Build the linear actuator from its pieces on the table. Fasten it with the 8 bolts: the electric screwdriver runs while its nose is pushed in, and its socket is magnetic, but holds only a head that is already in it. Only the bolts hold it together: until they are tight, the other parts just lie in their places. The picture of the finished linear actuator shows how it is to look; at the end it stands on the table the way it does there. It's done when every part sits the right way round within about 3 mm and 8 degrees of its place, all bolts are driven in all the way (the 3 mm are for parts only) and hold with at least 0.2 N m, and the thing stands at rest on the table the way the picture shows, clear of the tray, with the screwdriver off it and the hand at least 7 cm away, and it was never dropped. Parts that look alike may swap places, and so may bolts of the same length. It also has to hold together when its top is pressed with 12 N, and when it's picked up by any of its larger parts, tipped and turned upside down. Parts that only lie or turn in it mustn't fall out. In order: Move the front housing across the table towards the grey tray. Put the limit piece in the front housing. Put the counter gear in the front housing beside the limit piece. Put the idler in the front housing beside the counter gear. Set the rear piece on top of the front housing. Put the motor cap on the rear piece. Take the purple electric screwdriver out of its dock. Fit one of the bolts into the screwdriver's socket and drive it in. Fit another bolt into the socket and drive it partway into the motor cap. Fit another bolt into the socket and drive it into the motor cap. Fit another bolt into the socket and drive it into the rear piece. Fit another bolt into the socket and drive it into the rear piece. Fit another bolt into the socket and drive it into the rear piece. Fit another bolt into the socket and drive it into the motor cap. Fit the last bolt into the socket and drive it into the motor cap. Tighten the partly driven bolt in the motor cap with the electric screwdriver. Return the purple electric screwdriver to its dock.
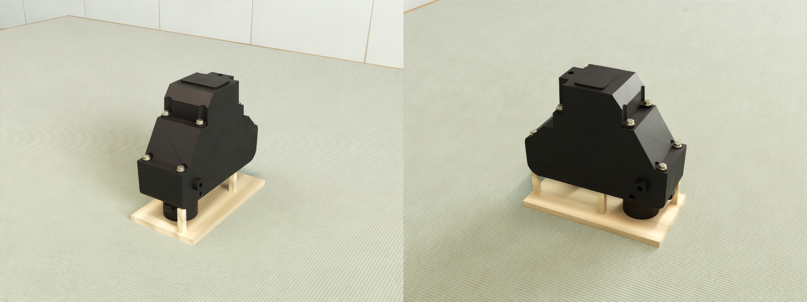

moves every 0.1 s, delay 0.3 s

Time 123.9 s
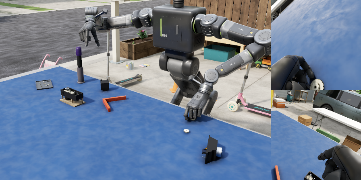C521 R437586646525591466456479413072t515488623i515606624m506543575r490540566l479539560e442578756 L566661563500600500574500568026t516482607i516425607m506456574r490459566l478461559e651571590

L500501500t500498500m500500497r500500497
Lm500500497l500500497
L500501500t500499500i500501500m500500497r500500498
Lt500499500i500501500r499500498l500499498
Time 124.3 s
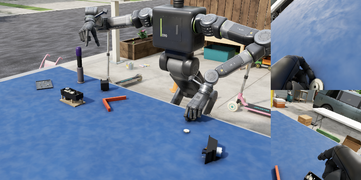C521 R437586646525591466456479413072t515488623i515606624m506543575r490540566l479539560e442578756 L566661563500600500574500568024t516480607i516426607m506456573r490459565l479461559e651572590

Lt500498500i500502500
hold
hold
Li500502500
Lt500499500r500499500
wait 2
Lt501499500
